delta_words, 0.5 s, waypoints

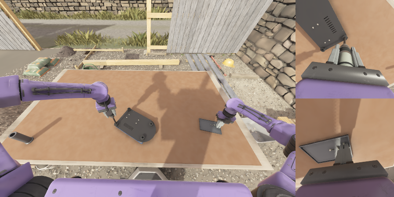R 524 704 323, -6 98 -20, 96 0 -29, 2. L -228 546 326, 0 100 -1, -94 -1 -33, 34. Base. Camera 722, 0 77 64, 100 0 0

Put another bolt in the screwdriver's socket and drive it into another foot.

R right 0 tipaway 0 close 2 L down 5 away 1 tipaway 0 close 24 B500500500
